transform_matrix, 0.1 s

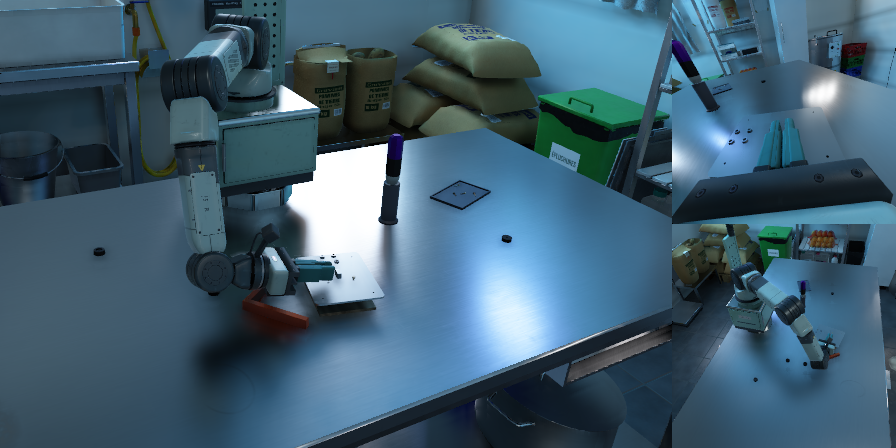R 490 -68 64, 15 97 -17, 99 -15 0, 6. Camera 1450 -645 749, -75 47 -46, 50 86 6
matrix: 0.024 0.988 0.151 0.490 0.169 -0.153 0.974 -0.068 0.985 0.002 -0.170 0.064; gripper: 0.006

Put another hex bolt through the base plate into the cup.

matrix: 0.024 0.988 0.151 0.490 0.168 -0.153 0.974 -0.068 0.985 0.002 -0.170 0.062; gripper: 0.000
